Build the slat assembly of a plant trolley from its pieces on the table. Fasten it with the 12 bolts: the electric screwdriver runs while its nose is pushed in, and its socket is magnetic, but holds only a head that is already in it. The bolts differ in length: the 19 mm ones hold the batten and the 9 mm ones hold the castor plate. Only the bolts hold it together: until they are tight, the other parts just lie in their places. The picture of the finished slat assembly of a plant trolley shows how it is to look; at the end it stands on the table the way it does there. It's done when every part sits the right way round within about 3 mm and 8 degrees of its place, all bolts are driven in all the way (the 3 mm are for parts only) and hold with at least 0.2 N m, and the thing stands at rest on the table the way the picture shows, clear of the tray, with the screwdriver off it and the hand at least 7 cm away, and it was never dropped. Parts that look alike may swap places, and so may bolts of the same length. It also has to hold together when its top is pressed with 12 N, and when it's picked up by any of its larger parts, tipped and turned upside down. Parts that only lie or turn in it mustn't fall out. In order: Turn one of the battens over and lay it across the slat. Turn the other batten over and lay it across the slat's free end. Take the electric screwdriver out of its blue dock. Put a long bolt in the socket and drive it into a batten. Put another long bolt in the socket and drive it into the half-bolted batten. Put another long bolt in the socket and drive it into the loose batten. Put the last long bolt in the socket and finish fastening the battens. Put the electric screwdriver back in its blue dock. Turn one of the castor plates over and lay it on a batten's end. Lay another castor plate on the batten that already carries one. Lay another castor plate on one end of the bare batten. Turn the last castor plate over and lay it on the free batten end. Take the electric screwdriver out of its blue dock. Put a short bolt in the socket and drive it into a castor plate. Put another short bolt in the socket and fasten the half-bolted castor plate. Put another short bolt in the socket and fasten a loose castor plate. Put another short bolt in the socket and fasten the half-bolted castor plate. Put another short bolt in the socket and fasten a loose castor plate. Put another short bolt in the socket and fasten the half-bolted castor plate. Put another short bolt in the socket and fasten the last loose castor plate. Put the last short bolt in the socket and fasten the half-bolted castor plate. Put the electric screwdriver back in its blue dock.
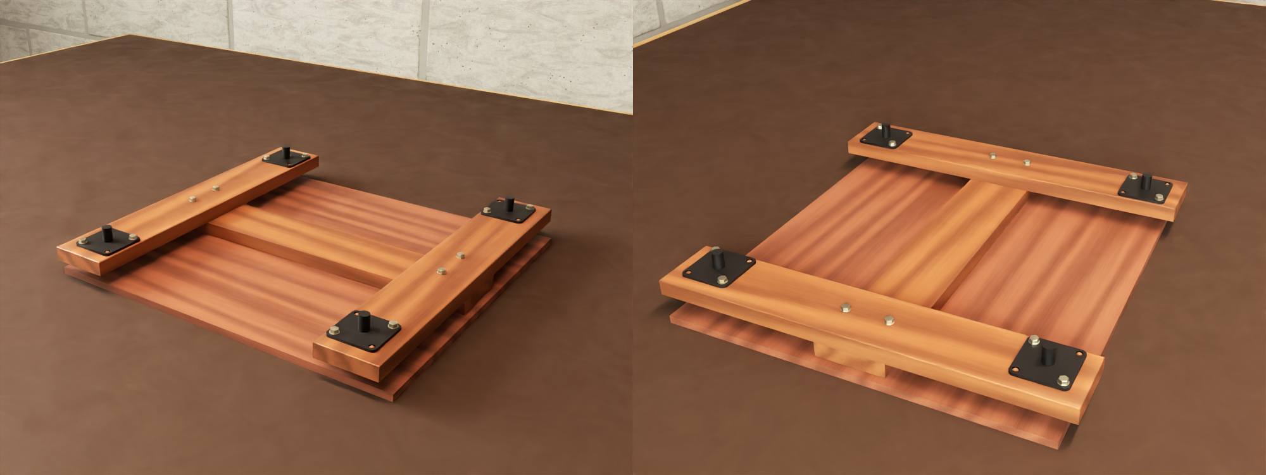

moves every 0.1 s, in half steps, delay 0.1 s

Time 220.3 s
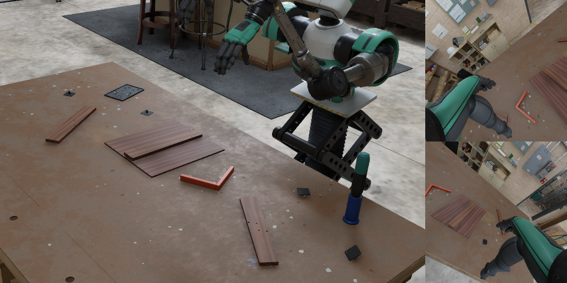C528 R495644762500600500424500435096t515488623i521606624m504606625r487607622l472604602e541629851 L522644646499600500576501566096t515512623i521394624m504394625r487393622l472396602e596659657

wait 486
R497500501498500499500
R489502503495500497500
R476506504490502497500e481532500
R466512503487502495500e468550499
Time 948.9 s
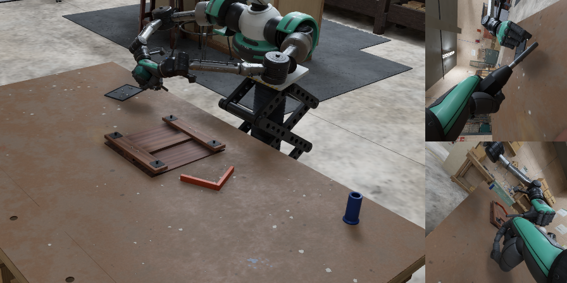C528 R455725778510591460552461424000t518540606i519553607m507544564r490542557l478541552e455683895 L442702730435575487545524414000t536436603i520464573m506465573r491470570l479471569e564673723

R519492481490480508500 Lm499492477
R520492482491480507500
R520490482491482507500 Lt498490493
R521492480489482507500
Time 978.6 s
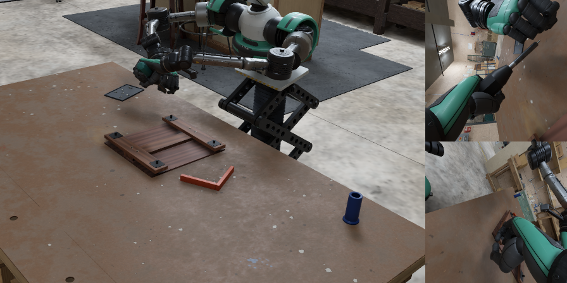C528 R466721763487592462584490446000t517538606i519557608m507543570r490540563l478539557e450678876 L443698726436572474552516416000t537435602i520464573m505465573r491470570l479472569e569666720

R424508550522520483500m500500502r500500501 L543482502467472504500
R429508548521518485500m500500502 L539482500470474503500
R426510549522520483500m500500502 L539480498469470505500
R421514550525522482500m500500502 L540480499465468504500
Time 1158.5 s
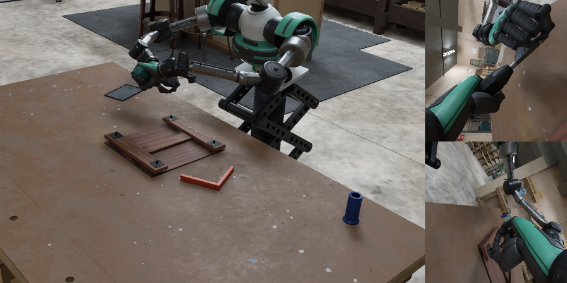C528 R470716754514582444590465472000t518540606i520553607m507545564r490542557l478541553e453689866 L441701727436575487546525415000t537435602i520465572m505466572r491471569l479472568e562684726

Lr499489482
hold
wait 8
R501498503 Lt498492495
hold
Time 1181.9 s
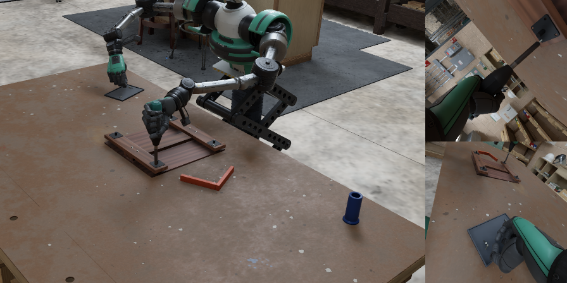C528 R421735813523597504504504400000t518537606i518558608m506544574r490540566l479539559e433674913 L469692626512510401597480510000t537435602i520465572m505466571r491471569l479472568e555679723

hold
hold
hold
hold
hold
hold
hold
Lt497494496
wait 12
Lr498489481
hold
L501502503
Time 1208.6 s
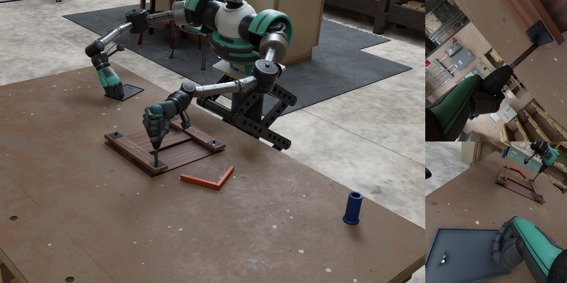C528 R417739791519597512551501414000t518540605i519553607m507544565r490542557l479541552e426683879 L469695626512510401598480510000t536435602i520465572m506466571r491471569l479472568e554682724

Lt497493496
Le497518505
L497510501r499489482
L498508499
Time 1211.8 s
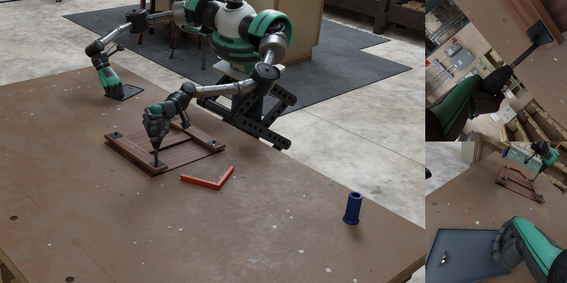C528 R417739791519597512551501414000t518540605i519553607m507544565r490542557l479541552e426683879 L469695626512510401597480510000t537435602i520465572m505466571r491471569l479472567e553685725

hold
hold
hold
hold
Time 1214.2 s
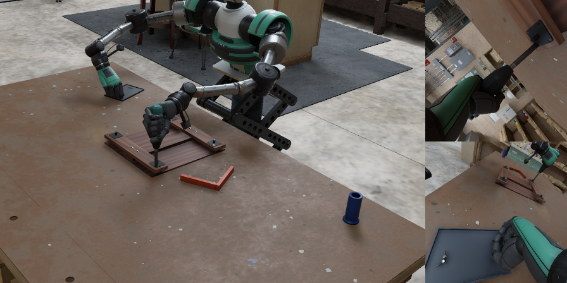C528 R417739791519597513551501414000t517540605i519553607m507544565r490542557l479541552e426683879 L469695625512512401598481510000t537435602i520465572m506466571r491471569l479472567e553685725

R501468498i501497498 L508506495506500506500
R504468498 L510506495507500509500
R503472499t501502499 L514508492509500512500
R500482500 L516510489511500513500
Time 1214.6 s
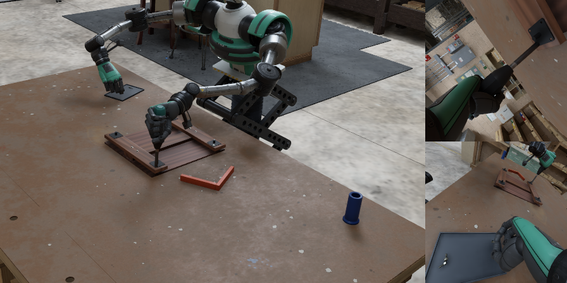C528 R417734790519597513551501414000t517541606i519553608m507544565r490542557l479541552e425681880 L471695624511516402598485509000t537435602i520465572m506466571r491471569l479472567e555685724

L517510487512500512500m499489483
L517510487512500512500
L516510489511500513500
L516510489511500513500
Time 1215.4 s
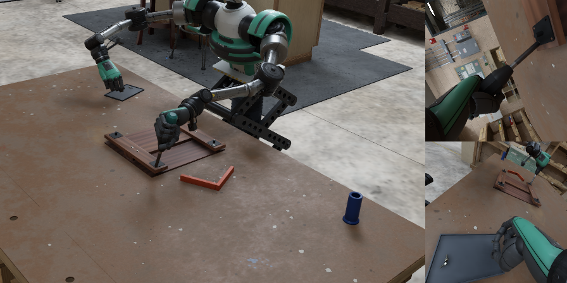C528 R417731790519597513551501414000t517540606i520553607m507544565r490542557l479541552e425681880 L477700619507533406600503509000t537435602i520465572m505466571r491471569l479472568e558684724

L511498493507500509500
L511490493505500510500m500489483
L509484496505502510500t497492495
L505486499506500506500
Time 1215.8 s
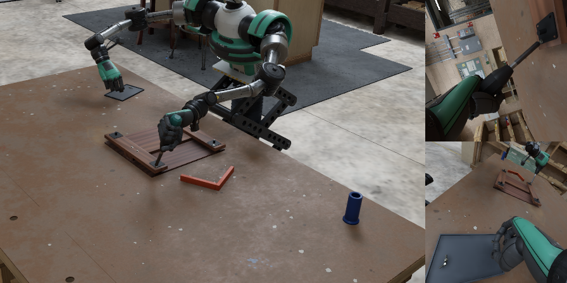C528 R417732790519597513551501414000t517540606i520553607m507544565r490542557l479541552e425681880 L479700617505537407599509509000t537435603i520465572m505466571r491471569l479472568e559684723

L503492502503500502500
hold
Lt497492495
hold
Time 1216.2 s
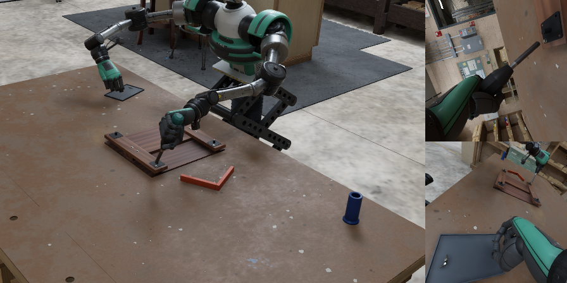C528 R417732790519597513551501414000t517540606i520553607m507544565r490542557l479541552e425681880 L480699617503539408599511508000t537435603i520465572m505466571r491471569l479472568e560683723

hold
Lt497492494
hold
Rt501502499
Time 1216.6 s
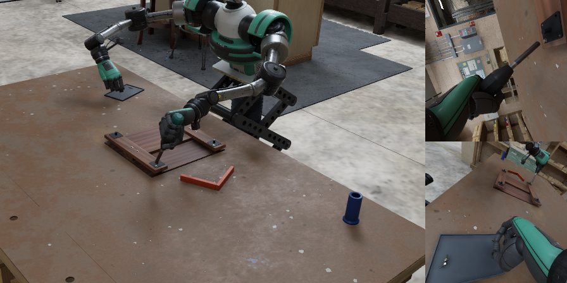C528 R417732790519597513551501414000t517540606i520553607m507544565r490542557l479541552e425681880 L480699617503539408599511508000t536435602i520465572m505466571r491471569l479472568e560683723

hold
Lt497493496
hold
Lm500489483
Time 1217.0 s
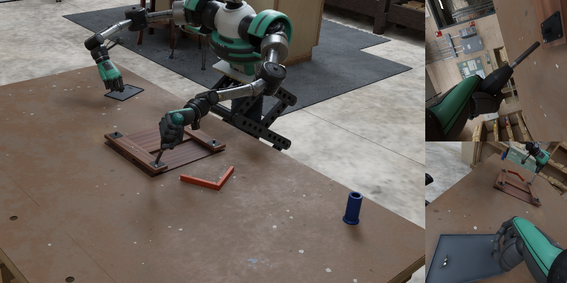C528 R417732790519597513551501414000t518540606i520553607m507544565r490542557l479541552e425681880 L480699617503539408599511508000t536434601i520465572m505466571r491471569l479472568e560683723

hold
hold
hold
Ll499487480
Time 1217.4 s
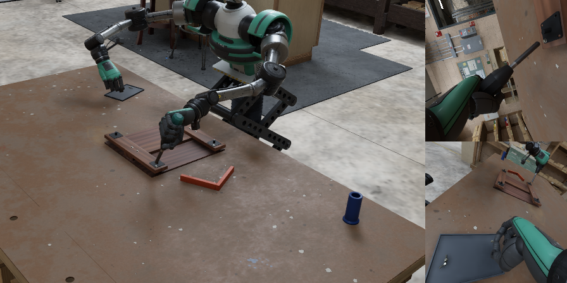C528 R417732790519597513551501414000t518540606i520553607m507544565r490542557l479541552e425681880 L480699617503539408599511508000t536434601i520465572m505466571r491471569l479472568e560683723

hold
hold
hold
Ll498487480
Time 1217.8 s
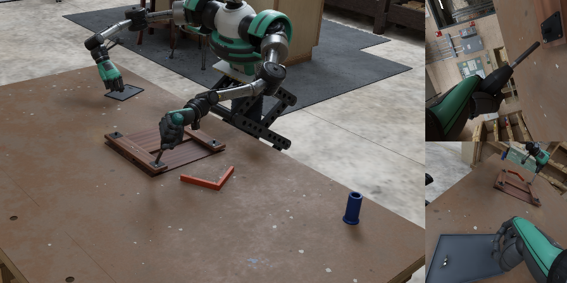C528 R417732790519597513551501414000t518540606i520553607m507544565r490542557l479541552e425681880 L480699617503539408599511508000t536434601i520465572m505466571r491471569l479472568e560683723

Lt498494497
hold
Lr498489481
hold
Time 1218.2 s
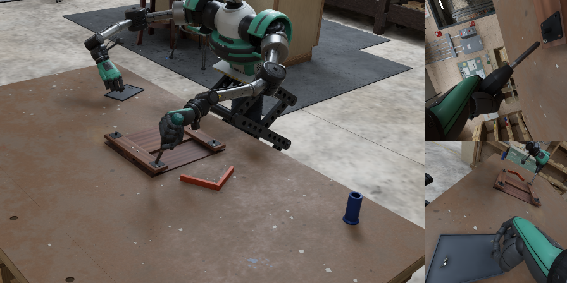C528 R417732790519597513551501414000t518540606i520553607m507544565r490542557l479541552e425681880 L480699617503539408599511508000t537435602i520465572m505466571r491471569l479472568e560683723

hold
Lt497493496
hold
hold
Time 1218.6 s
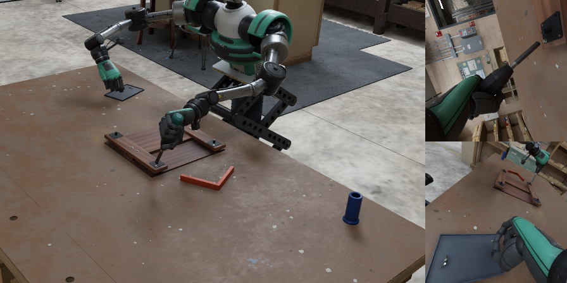C528 R417732790519597513551501414000t518540606i520553607m507544565r490542557l479541552e425681880 L480699617503539408599511508000t537435602i520465572m505466571r491471569l479472568e560683723

hold
hold
hold
hold
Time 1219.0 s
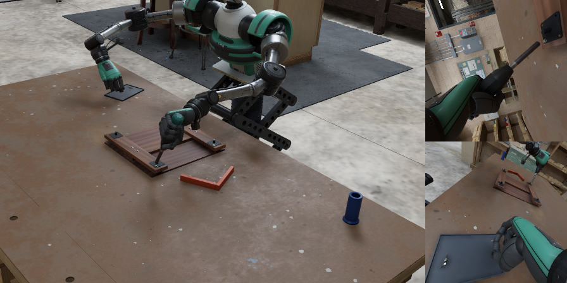C528 R417732790519597513551501414000t518540606i520553607m507544565r490542557l479541552e425681880 L480699617503539408599511508000t537435602i520465572m505466571r491471569l479472568e560683723

hold
hold
hold
Lr499489482
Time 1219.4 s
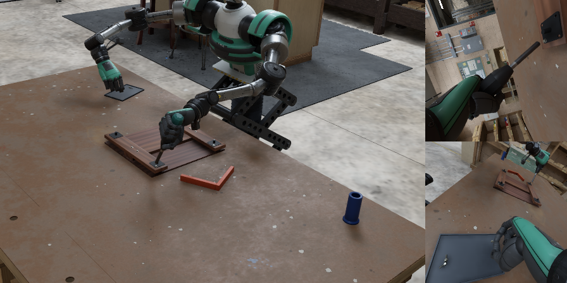C528 R417732790519597513551501414000t518540606i520553607m507544565r490542557l479541552e425681880 L480699617503539408599511508000t537435602i520465572m505466571r491471569l479472568e560683723

hold
hold
hold
hold
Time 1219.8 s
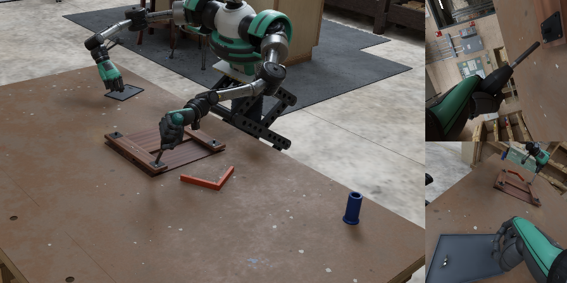C528 R417732790519597513551501414000t518540606i520553607m507544565r490542557l479541552e425681880 L480699617503539408599511508000t537435602i520465572m505466571r491471569l479472568e560683723

Lt497493495
hold
hold
hold
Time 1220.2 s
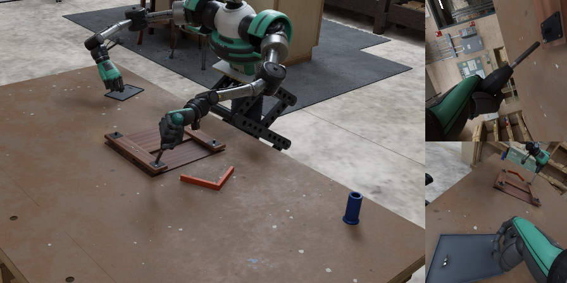C528 R417732790519597513551501414000t518540606i520553607m507544565r490542557l479541552e425681880 L480699617503539408599511508000t537434601i520465572m505466571r491471569l479472568e560683723

hold
hold
Lt497494497
hold
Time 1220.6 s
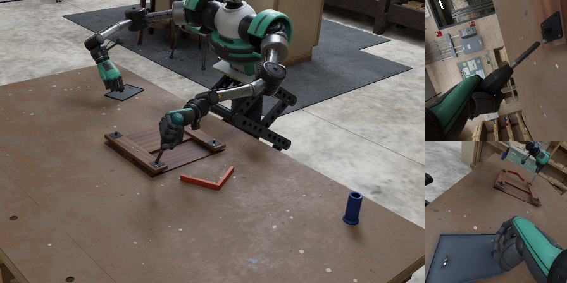C528 R417732790519597513551501414000t518540606i520553607m507544565r490542557l479541552e425681880 L480699617503539408599511508000t537434601i520465572m505466571r491471569l479472568e560683723

hold
hold
hold
Rt501502500
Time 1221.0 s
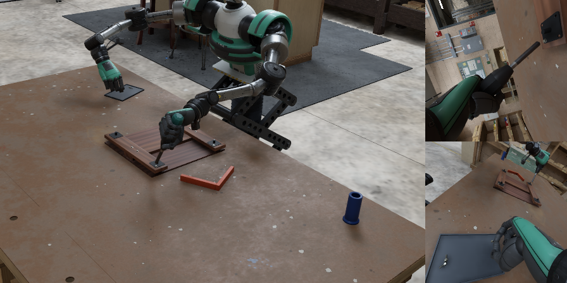C528 R417732790519597513551501414000t518540606i520553607m507544565r490542557l479541552e425681880 L480699617503539408599511508000t537435602i520465572m505466571r491471569l479472568e560683723

hold
Ri500496498
hold
Rt501503498
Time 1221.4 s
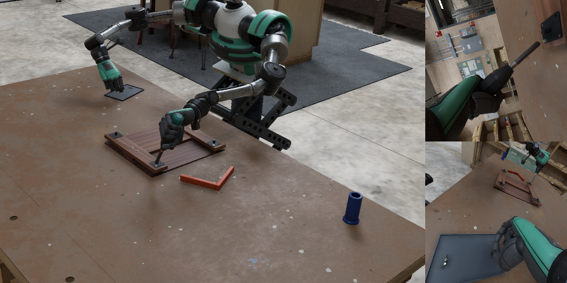C528 R417732790519597513551501414000t518540607i519553607m507544565r490542557l479541552e425681880 L480699617503539408599511508000t537435602i520465572m505466571r491471569l479472568e560683723

hold
hold
Rt500504498
hold
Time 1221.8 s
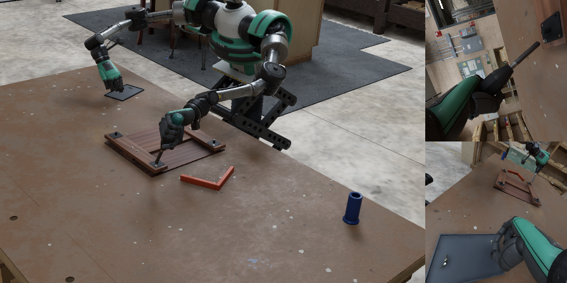C528 R417732790519597513551501414000t519540606i519553607m507544565r490542557l479541552e425681880 L480699617503539408599511508000t537435602i520465572m505466571r491471569l479472568e560683723

hold
hold
Lt498493496
hold
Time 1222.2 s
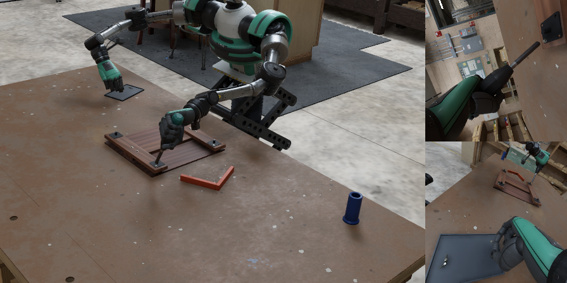C528 R417732790519597513551501414000t518540606i519553607m507544565r490542557l479541552e425681880 L480699617503539408599511508000t537435602i520465572m505466571r491471569l479472568e560683723

Ll498487480
hold
hold
hold
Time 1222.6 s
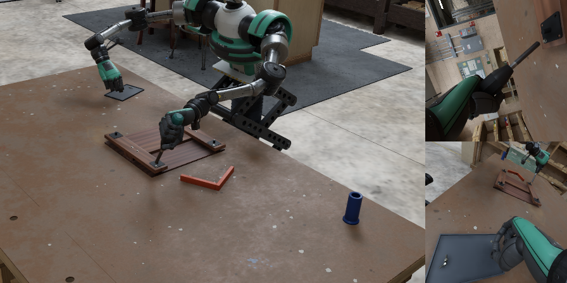C528 R417732790519597513551501414000t518540606i519553607m507544565r490542557l479541552e425681880 L480699617503539408599511508000t537435602i520465572m505466571r491471569l479472568e560683723

hold
hold
R502498501500502500500 L499486506503500499500t497493496
R502496497502506497500 L497470517504502500500
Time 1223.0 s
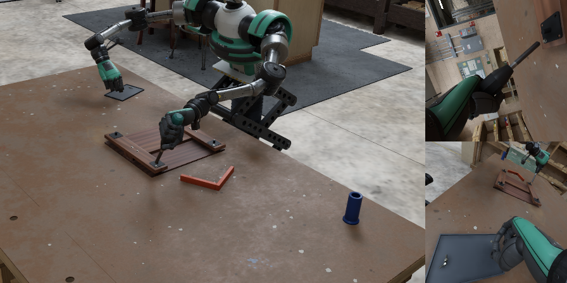C528 R417732790519597513551501414000t518540606i519553607m507544565r490542557l479541552e425681880 L480699617504539408599511508000t537435602i520465572m505466571r491471569l479472568e560683723

R503494495504510493500t500504498e499492495 L490466540509504501500
R507494492507514492500 L480482572515506502500
R508494491508518491500 L471500595520510502500
R507492488509520489500 L465506600521512503500
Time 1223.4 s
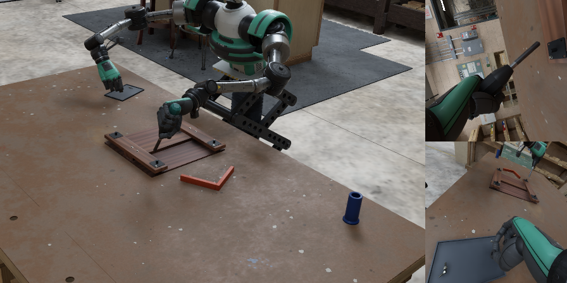C528 R418731789525596515544503410000t518540606i519553607m507544565r490542557l479541552e425680879 L476695627500545411599511506000t537435602i520465572m506466571r491471569l479472568e564683723

R507490488507518488500 L463506597521510503500
R509492489506518490500 L461506596521510503500l498487479e513502501
R508494491508520491500 L463504597522510502500
R508492491509520489500t500504498 L464502599522512502500i501491480
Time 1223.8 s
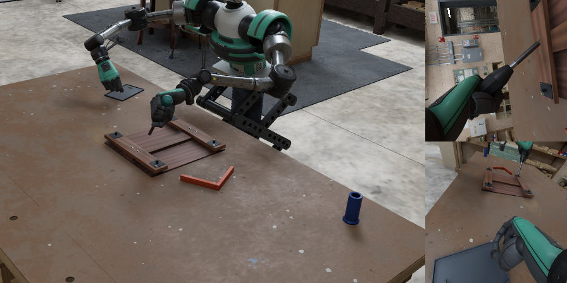C528 R420729786534592516531505405000t518540606i519553607m507544565r490542557l479541552e425680878 L468697648492556418599513499000t537435602i520465572m506466571r491471569l479472567e570685723

R509492489509518489500 L463504601522512502500
R509494489509518489500 L462510598522512502500
R509494489508518491500 L460510597521510503500
R509492489506518490500 L460506597521510503500
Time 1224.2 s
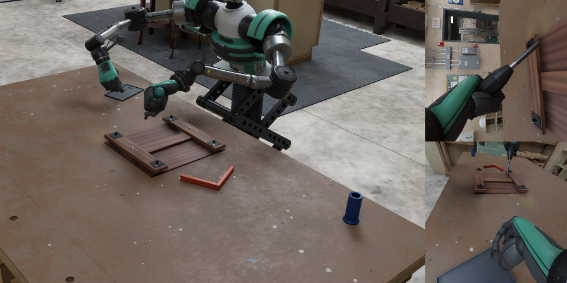C528 R422728784544588517519510402000t518540606i519553607m507544565r490542557l479541552e425680877 L460699668484567428599515493000t537435602i519465572m505466571r491471569l479472567e570686723

R509490489507518488500 L461504600521512501500
R507492488509520489500 L464504599521512501500e482504503
R507492488509520489500 L464506599522510502500
R507492488508518491500 L462504598521510503500
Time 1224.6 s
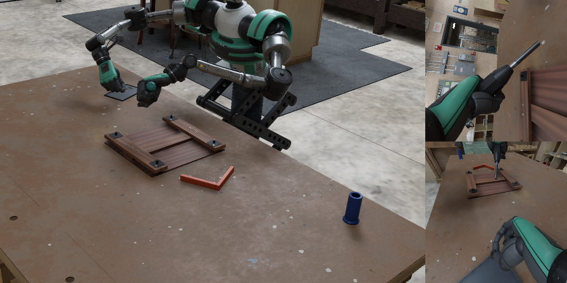C528 R424726782552584516508514401000t518540606i519553607m507544565r490542557l479541552e425679876 L452701687478575437598518488000t537435602i519465572m505466571r491471569l479472567e567688724

R508492491508518491500 L463506597520512502500
R508492491509518489500 L464506591520512502500
R508492491507520488500 L470504578518510501500
R509492489507520488500 L478502557513506501500
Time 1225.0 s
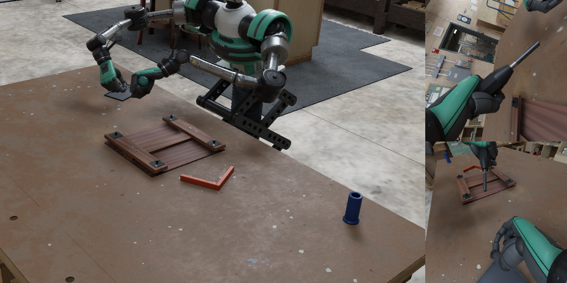C528 R426725779562578513494521402000t518540606i519553607m507544565r490542557l479541552e425679875 L443704709472583452596523482000t537435602i519465572m505466571r491471569l479472567e561691726

R509492489509518489500i501497499e497490501 L488500535509504501500
R511494490508518491500 L497498517e497496498
R510494492508518491500
R508492491509518489500i500496498
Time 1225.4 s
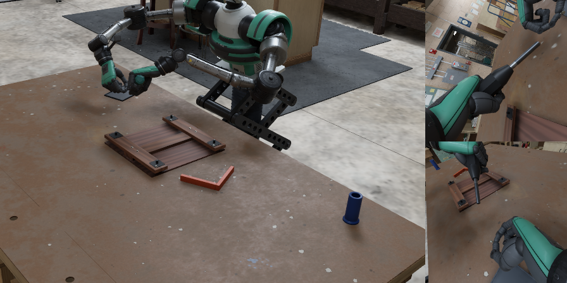C528 R428724776568573509484527405000t518540606i519553608m507544565r490542557l479541552e424678875 L440705715470585456595524481000t537435602i519465572m505466571r491471569l479472567e558693726

R511494490509518489500 Li502491480
R511496490507520488500
R510494492506520490500 Lm500489484
R510494492508518491500
